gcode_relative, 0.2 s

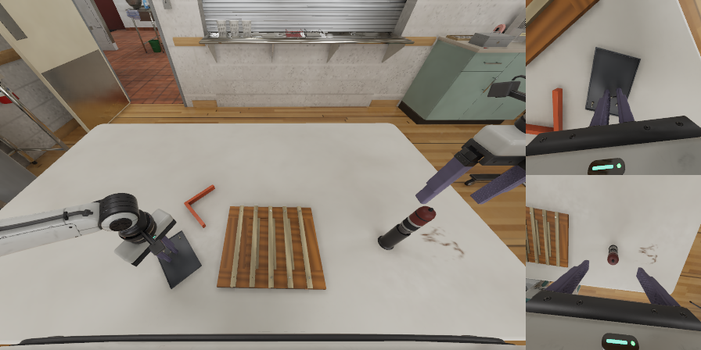R 369 -414 275, 0 0 -100, 0 -100 0, 114. L 333 290 16, 0 0 -100, -89 46 0, 16. Base. Head 0 48. Camera 149 0 591, 67 0 -74, 0 -100 0

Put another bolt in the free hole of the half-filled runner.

T2 G91 G1 X0.0 Y0.0 Z0.0 A0.0 B0.0 C0.0 S30.5
